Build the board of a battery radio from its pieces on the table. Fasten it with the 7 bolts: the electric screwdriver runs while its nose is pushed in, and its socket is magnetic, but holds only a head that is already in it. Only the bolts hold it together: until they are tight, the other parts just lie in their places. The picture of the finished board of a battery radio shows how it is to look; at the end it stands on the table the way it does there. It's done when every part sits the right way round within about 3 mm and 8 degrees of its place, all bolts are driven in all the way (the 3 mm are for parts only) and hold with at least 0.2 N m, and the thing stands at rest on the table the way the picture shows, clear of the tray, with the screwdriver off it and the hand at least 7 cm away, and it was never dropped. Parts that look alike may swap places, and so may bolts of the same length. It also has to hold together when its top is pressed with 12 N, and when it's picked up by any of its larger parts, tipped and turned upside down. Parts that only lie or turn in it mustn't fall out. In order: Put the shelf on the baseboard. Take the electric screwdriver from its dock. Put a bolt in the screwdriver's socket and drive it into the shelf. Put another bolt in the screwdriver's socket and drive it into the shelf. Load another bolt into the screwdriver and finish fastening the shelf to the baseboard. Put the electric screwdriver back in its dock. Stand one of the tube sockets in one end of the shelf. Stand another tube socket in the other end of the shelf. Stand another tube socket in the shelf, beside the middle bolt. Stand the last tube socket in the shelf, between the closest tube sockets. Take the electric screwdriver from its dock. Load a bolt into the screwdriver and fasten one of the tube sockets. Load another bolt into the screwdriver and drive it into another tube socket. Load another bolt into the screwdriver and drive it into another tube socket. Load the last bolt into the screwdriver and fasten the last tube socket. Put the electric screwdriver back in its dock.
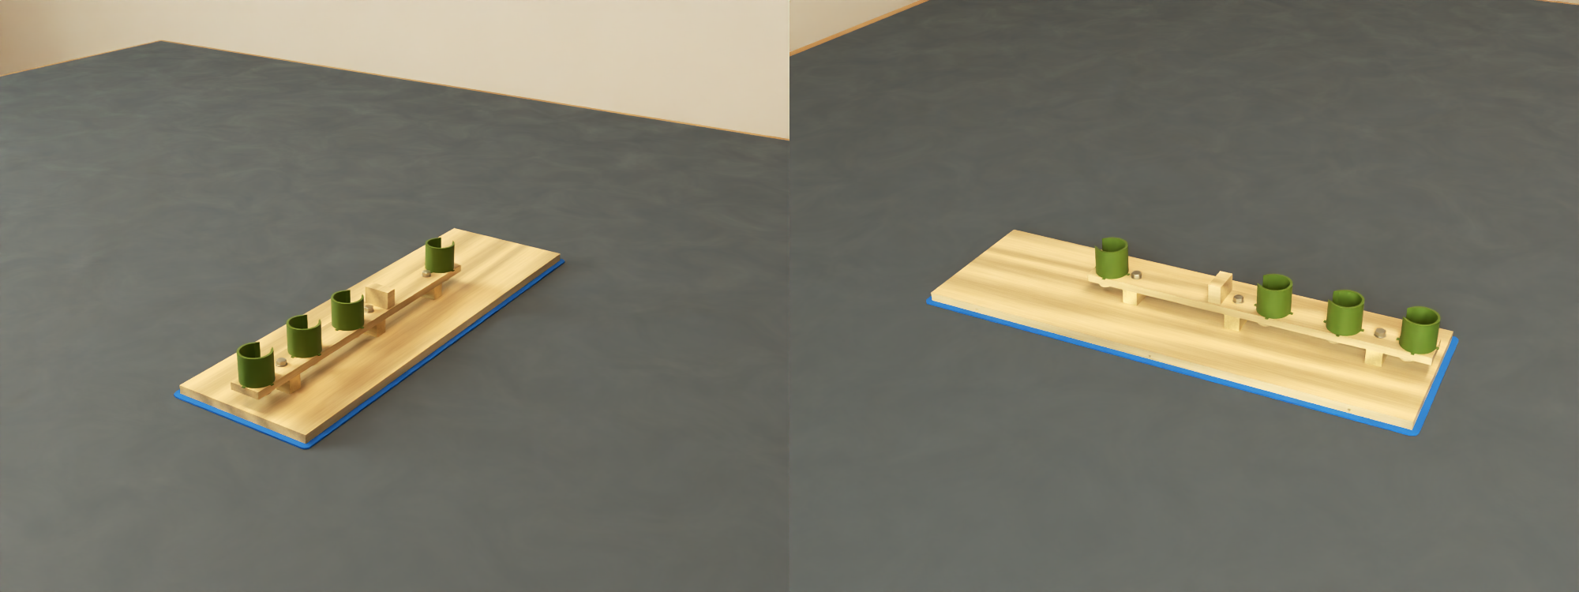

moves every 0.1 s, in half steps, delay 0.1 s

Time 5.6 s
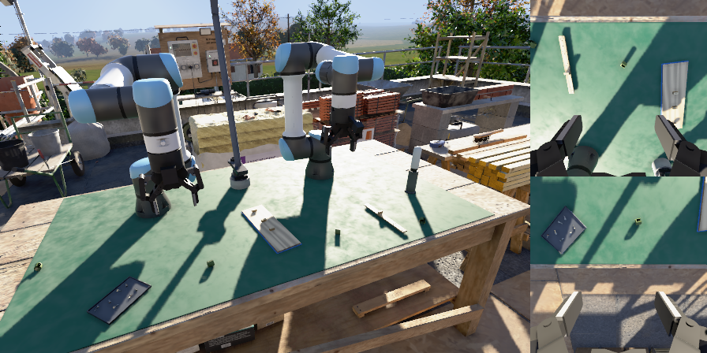C525 R439594410500600500594500535085 L559593487501600499406500465085

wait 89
E505506
E518525
E534547
E541556
E533544
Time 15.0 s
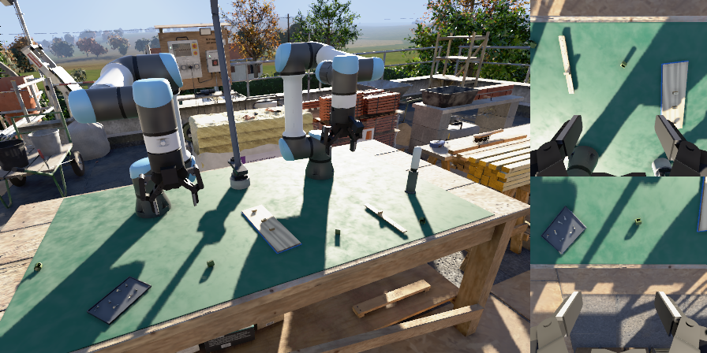C525 R439594410500600500594500535085 L559593487501600499406500465085

hold
hold
hold
hold
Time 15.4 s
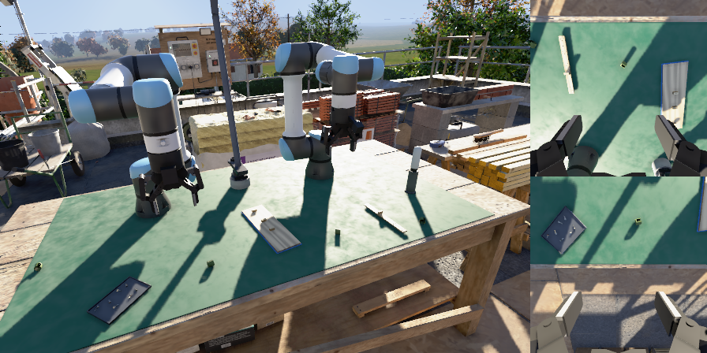C525 R439594410500600500594500535085 L559593487501600499406500465085

hold
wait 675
R498502499500500500460 L502502501500498500460
R494508500500502500460 L507508503500494500460
R485518499500506500460 L515516506500486500460
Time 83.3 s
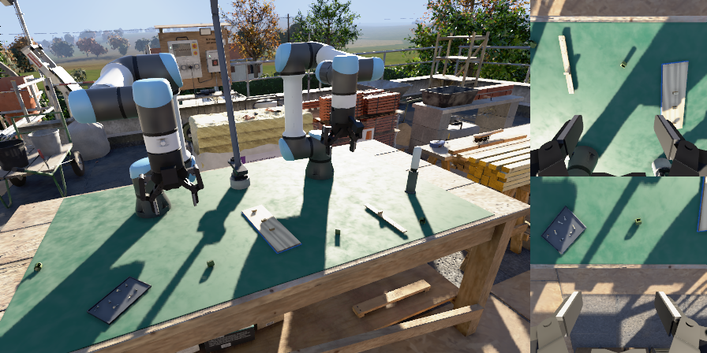C525 R439594410500600500594500535078 L559593487501600499407500464073

R474530496500510500462 L524526509500476500477
R463544495500514500500 L536540513500466500500
R453558495500520500500 L545554517500454500500
R445566494500522500500 L552560520501446498500
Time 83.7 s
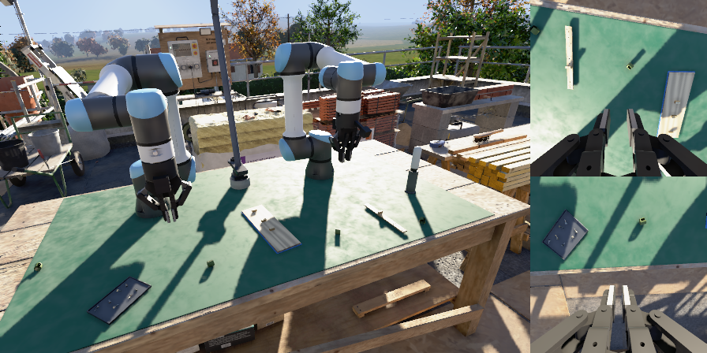C525 R434601409500600501596500528010 L564599489500600500414500449021

R440572495500524500500 L557566519501442498500
R438574494499524502500 L559568520499442497500
R438574494497524501500 L561568521499442497500
R438572496498524499500 L561566521501442498500
